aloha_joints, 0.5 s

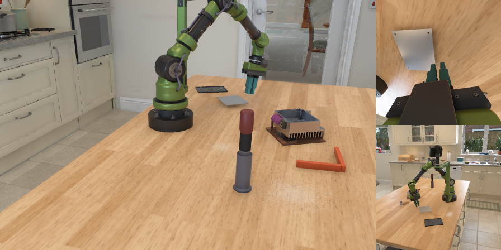R joints -49 39 11 90 -28 75 -91, 235 356 56, -12 -17 -98, 74 65 -20, 11. Camera 464 -1164 485, -30 88 -36, 95 32 0
[-0.856, 0.678, 0.186, 1.579, -0.492, 1.309, -1.587, 0.12]

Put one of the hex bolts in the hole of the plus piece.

[-0.921, 0.692, 0.299, 1.564, -0.578, 1.343, -1.937, 0.12]
